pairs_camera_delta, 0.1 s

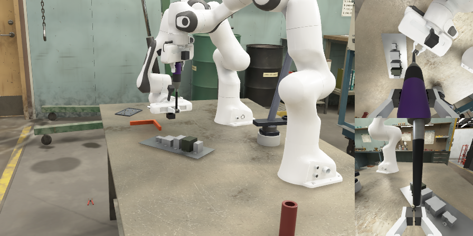R -5 -33 1798, 40 26 -88, -92 10 -39, 3. L 0 -217 1732, -2 96 28, 58 -22 79, 37. Camera 1346, 1 -96 -27

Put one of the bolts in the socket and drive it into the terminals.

R: position x=+0 y=-1 z=+0 rotation rx=-0.1 ry=+0.0 rz=+0.0 grip=+3 | L: position x=+0 y=-1 z=-1 rotation rx=-0.5 ry=+0.1 rz=-0.5 grip=-37
